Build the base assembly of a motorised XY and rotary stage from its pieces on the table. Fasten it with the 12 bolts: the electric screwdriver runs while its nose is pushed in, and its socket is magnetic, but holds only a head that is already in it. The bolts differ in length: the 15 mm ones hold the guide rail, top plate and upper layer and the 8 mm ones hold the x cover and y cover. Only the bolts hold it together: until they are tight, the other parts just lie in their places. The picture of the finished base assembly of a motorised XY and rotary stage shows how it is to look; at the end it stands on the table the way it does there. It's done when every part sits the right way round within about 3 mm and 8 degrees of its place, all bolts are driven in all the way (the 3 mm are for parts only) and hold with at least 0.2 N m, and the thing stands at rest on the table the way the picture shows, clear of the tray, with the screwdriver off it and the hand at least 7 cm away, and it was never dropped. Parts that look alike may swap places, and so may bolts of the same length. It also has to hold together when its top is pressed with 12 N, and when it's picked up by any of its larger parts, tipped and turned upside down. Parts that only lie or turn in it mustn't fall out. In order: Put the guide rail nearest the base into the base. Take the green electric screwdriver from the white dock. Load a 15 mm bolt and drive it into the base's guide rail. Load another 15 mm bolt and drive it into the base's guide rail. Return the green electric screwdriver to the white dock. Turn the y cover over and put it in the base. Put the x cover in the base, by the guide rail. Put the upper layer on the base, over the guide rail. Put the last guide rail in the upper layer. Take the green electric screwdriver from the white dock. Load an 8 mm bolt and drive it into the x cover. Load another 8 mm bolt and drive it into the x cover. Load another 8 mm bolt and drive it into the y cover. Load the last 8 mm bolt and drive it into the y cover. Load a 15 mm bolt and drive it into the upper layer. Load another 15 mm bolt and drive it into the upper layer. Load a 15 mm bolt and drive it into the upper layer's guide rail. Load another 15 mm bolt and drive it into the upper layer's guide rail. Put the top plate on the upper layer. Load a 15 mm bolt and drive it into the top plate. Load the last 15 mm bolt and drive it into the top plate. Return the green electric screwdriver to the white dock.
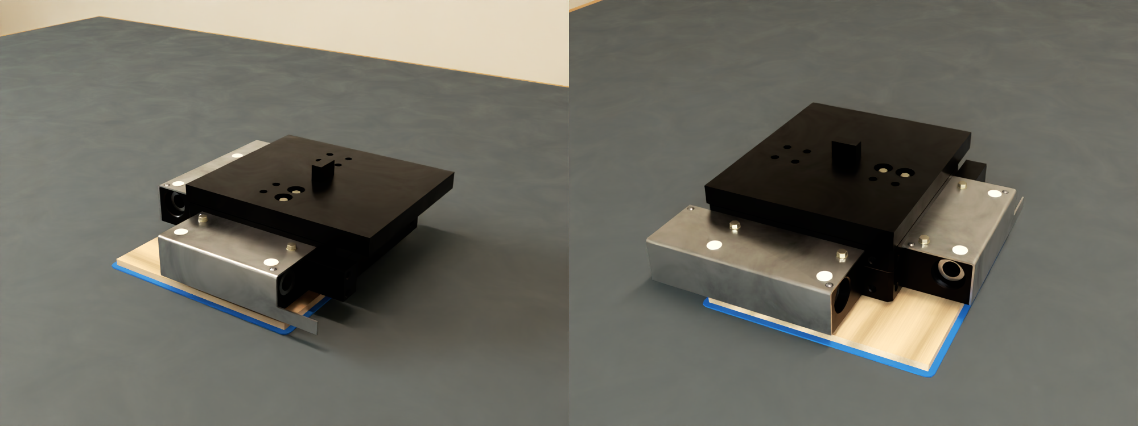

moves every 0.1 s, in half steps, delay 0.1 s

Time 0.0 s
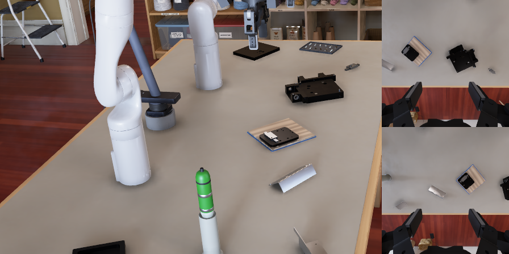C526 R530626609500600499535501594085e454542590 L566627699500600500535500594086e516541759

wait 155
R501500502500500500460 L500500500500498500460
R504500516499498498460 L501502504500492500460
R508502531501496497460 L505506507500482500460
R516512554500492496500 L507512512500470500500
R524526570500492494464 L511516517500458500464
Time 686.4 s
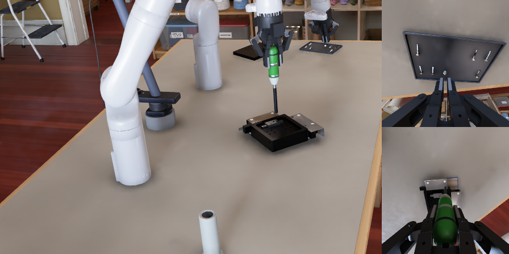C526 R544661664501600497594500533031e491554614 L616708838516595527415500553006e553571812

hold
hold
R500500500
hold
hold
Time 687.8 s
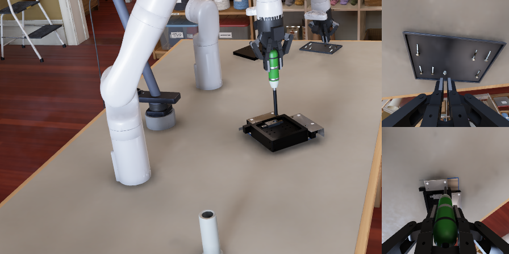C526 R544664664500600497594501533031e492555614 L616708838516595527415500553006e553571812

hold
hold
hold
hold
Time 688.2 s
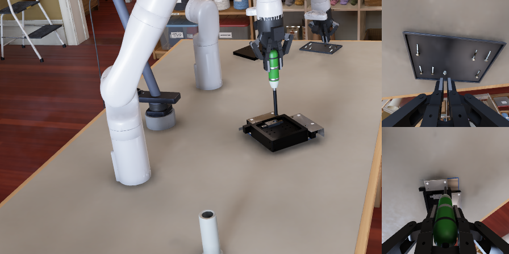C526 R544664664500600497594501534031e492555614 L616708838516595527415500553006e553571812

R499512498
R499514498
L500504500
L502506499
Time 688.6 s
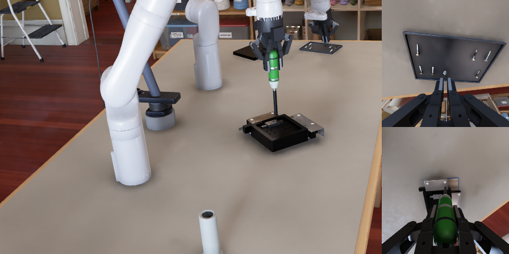C526 R544664664500600497594501534031e492555614 L617708838517595527415500553006e554571812

L501508497
L502506499
R500514500 L500506500
L498508501
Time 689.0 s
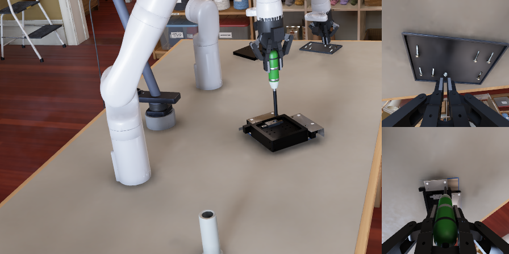C526 R544664664500600497594501534031e492555614 L617709837516595527415500552006e554572811

hold
L500504500
R499514498
hold
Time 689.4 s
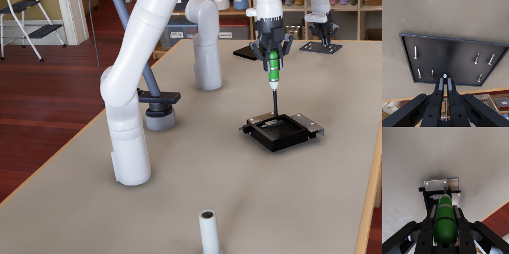C526 R544665664500600497594501533031e492555615 L617710837516595527415500553006e555573811

hold
hold
L500500500499500498494
R499514498
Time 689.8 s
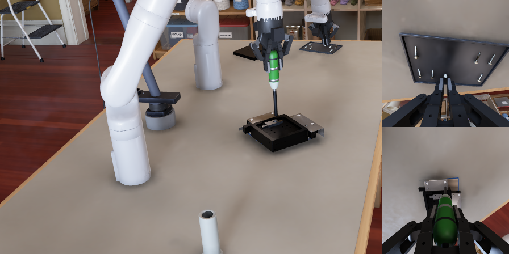C526 R544665664500600497594501534031e492555614 L617710837517595527415500553006e555573811

hold
hold
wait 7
L498502494
L496502491
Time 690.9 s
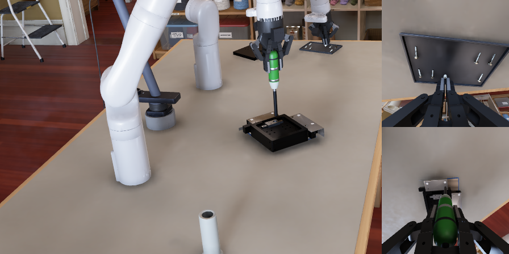C526 R544665664500600497594501534031e492555614 L617710837517595527415501553002e555572812

L496500491
L496500495
hold
hold
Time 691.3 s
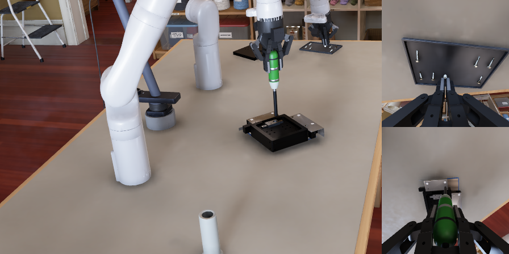C526 R544665664500600497594501534031e492555614 L616710836517595527415501553002e555572810

hold
hold
L500500500500500500514
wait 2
L500500500500500500492
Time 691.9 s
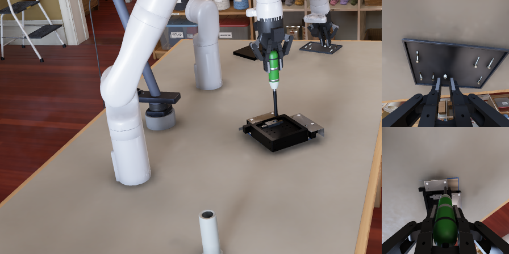C526 R544665664500600497594501534031e492555614 L616710836517595527415501553020e555572810

hold
hold
hold
hold
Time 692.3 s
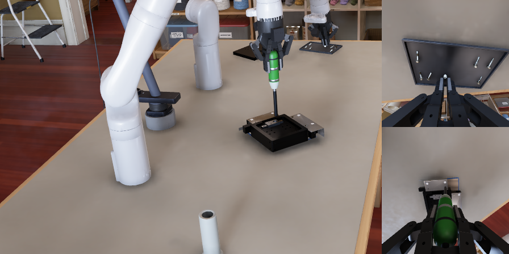C526 R544665664500600497594501534031e492555614 L616710836517595527415501553006e555572810

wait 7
L501502502
hold
L501502502
hold
hold
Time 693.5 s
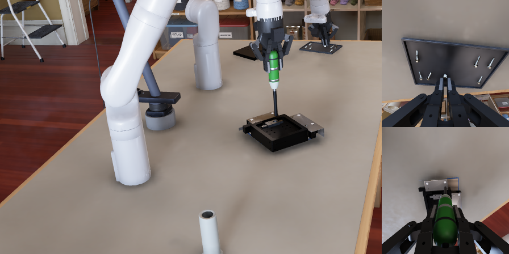C526 R544665664500600497594501534031e492555614 L616711836517595527415501553006e555572811

L500502500
hold
hold
hold
L500502500500500500494
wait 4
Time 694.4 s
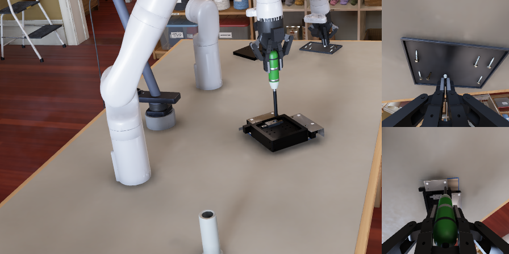C526 R544665664500600497594501534031e492555614 L616711836517595527415501552002e555572811

hold
hold
hold
hold
hold
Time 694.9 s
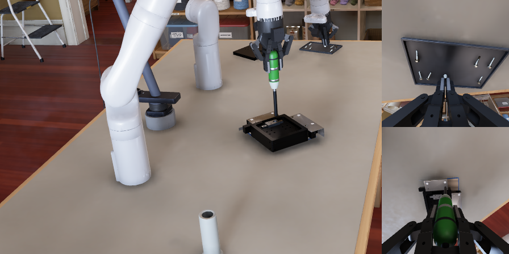C526 R544665664500600497594501534031e492555614 L616711836517595527415501553002e555572811

hold
hold
hold
hold
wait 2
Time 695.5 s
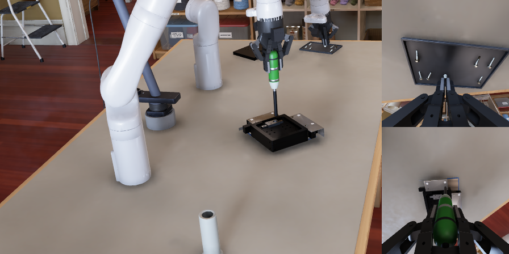C526 R544665664500600497594501534031e492555614 L616711836517595527415501553002e555572811

hold
hold
hold
hold
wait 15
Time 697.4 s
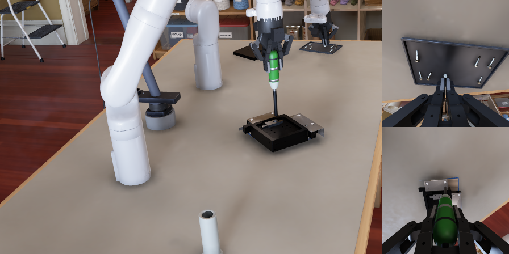C526 R544665664500600497594501533031e492555614 L616711836517595527415501553002e555572811

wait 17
L500500500
R500510500 L500496500
R500500500 L500486500
R500486500 L499474498
R501472502 L496458491500500504500
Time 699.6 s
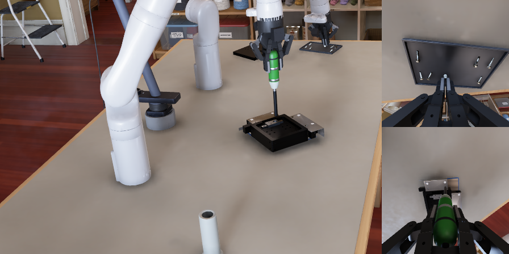C526 R544664664500600497594501533031e492555614 L616710836517595527415501553002e554571811

R500458506 L490450478498502507500
R501454515 L481446460496506512500
R496472519 L469456441492508518500
R497482520 L459474419490510523500
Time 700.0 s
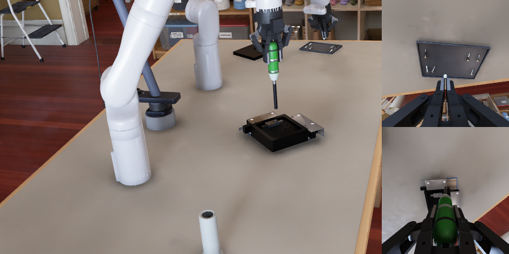C526 R544657665501600497594500533031e490553614 L614700832514596526416498554002e549566809

R496484523 L452486407488510526500
R497488525 L446498398487512527500
R497488525 L448500396487512527500
R497492525 L448504396485512527500
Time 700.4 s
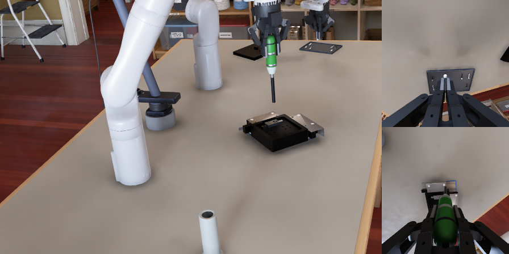C526 R543654670501600497594501533031e491554618 L603696811497599516423488562002e548564805

R495492527 L447504394485512527500
R495492527 L445504395485510527500
R495492527 L446504392484512525500
R497494527 L447504394482512526500
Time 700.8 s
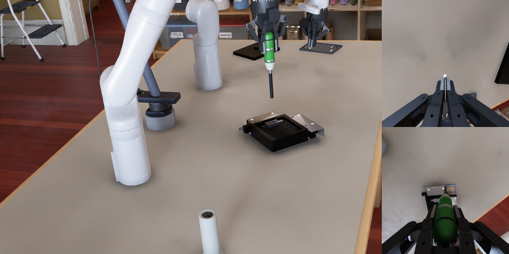C526 R542653676500600497594501533031e492555621 L592696789481598507431481569002e553565802

R497494527 L448506396482512526500
R495494527 L448504398481510524500
R495494527 L448502398481510524500
R495494527 L446502397481510524500
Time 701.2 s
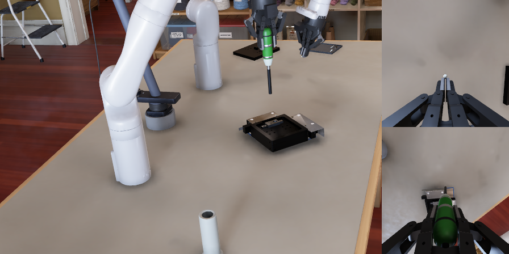C526 R542652681501600497594500533031e492556623 L583697771467594499439479577002e558569800

R498492529 L446502397481510522500
R496492529 L444500397481510522500
R495496527 L446498397479510523500
R497496527 L448496396479510523500
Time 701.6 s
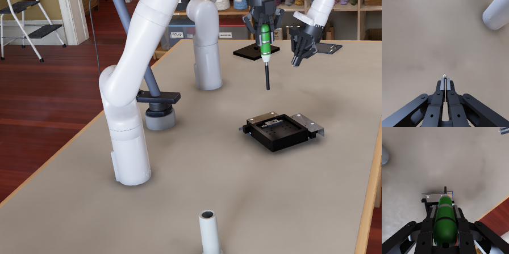C526 R541651687500600497594501533031e494557627 L571697749452587490448481583002e566575797

R498496529 L450496397478510521500
R496496529 L448498396478508521500
R494498528 L448500396478508521500
R495500526 L448502398477508519500
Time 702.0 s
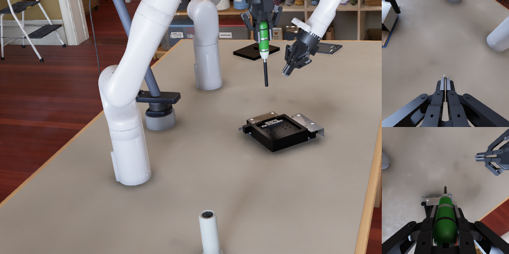C526 R540650693500600497594501533031e495559631 L560696728438576482457486589002e576585792

R497502525 L448506404477508519500
R498508524 L448520415479506519500
R498514522 L450532429481504518500
R499522513 L460540451483502513500
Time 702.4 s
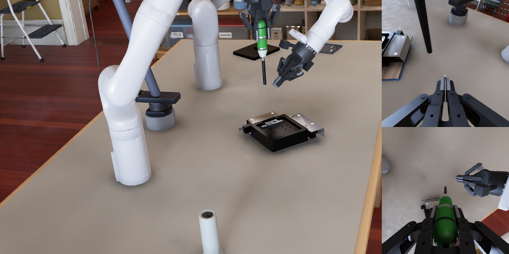C526 R539651699500600497594501533031e496561636 L548699706425562475465495594002e589603784

R500528506 L474542471488500507500
R499532503 L487536488
R500532500 L494526496498500501500
R499528498 L500514500
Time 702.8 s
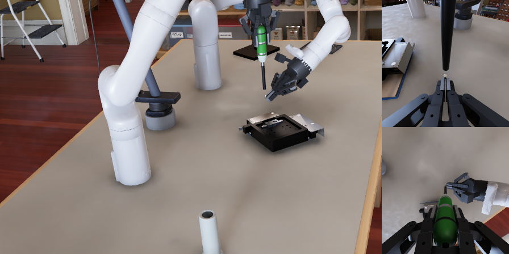C526 R539657700500600497594501533031e497562637 L543706701422556472466500594002e592612783

R499522498 L500508500
R500512500
R500504500
hold
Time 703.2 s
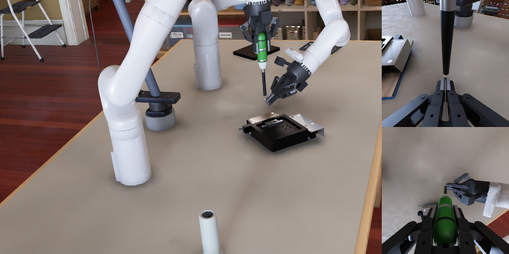C526 R539662700501600497594500533031e498563637 L543708700422556472466500594002e593614783

L503498501
hold
hold
hold
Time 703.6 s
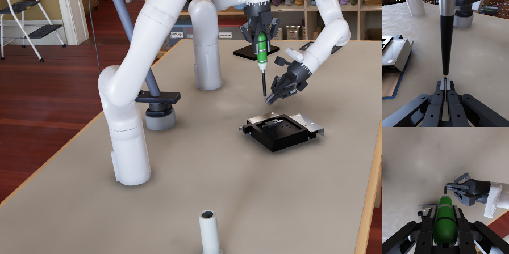C526 R539662700501600497594501533031e498563637 L543708701422556472466500594002e593613783

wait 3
R502502499
R502506499
R501508497
hold
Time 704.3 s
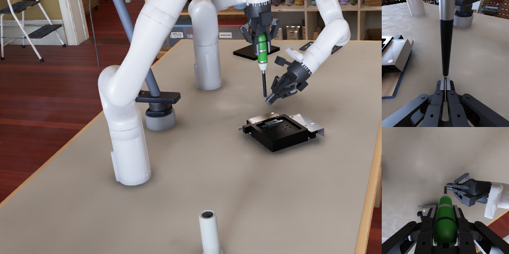C526 R539663700500600497594501533031e499564637 L543708701422556472466500594002e593613783

R500500500
hold
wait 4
R500502500
R499506503
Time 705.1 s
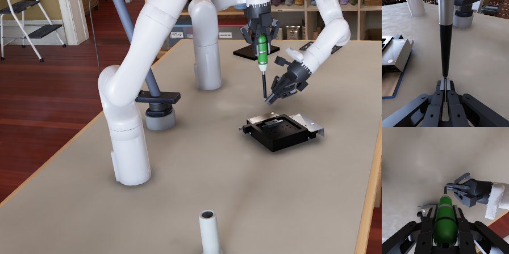C526 R539664700501600497594500533031e499564637 L543708701422556472466500594002e593613783

R498506501
hold
hold
R500500500
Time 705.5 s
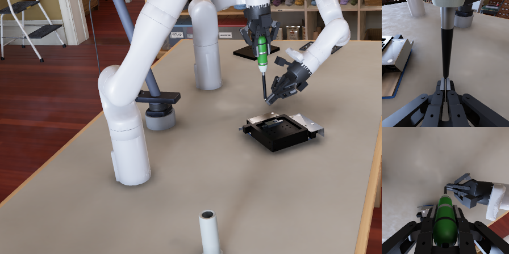C526 R539664700501600497594500533031e499564637 L543708701422556472466500594002e593613783

hold
hold
R500500500500488500500
R499500498500466500500
R501500497500450500500
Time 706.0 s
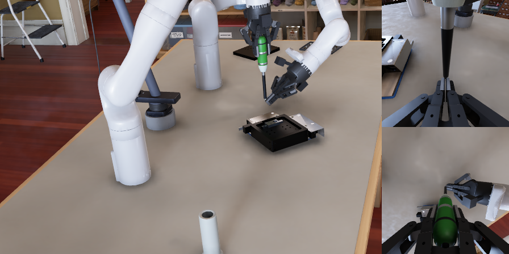C526 R539664700501600497592500539031e499564637 L543708701422556472466500594002e593613783

R500500496501444502500
R501500497499444503500
R499498498498444501500
R500498500498464501500
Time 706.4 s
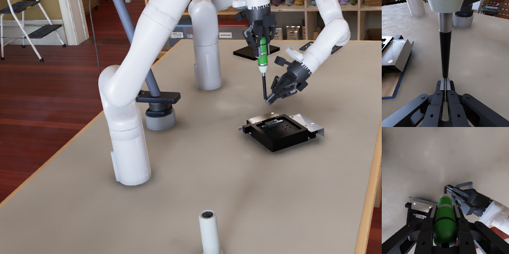C526 R539665699502600498569501572031e502565634 L543708700422556472466500594002e593613783

R500498500498500501500
R500498500499518503500
hold
R497498499498504501500
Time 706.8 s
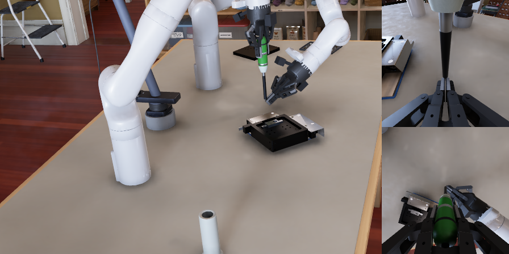C526 R539665699501600498566501575031e502565634 L543708700422556472466500594002e593613783

hold
hold
hold
L500502500500500500514
L500502500500500500504
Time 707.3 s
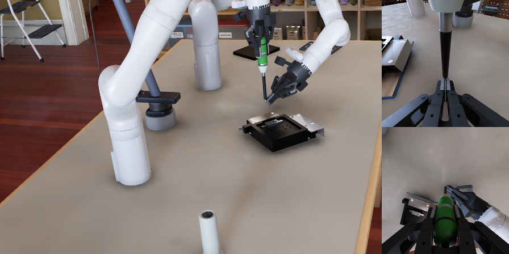C526 R539665699502600498568501574031e502565634 L543708700422556472466500594002e593613783

R500496500
R500496500
hold
hold
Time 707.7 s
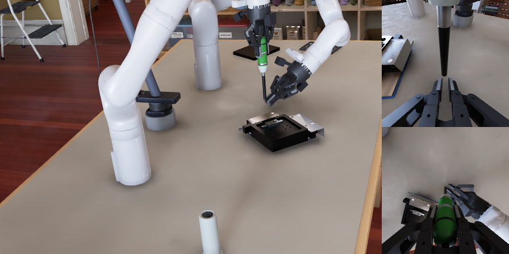C526 R539664699501600497568502574031e502565634 L543708701422556472466500594009e593614783

R500498500502500499500
hold
hold
hold
